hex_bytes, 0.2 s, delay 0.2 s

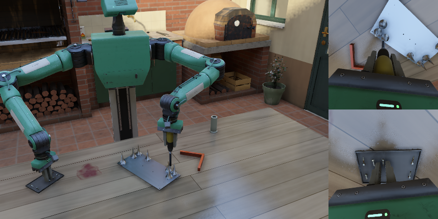R -573 860 1115, 0 100 0, -39 1 -92, 12. L 14 716 1172, -1 100 -2, -95 0 32, 34. Base. Camera 1637, -1 42 91, 100 2 0

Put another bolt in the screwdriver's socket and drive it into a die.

8008028058007FF810E4080080181A800800800FF0800800800
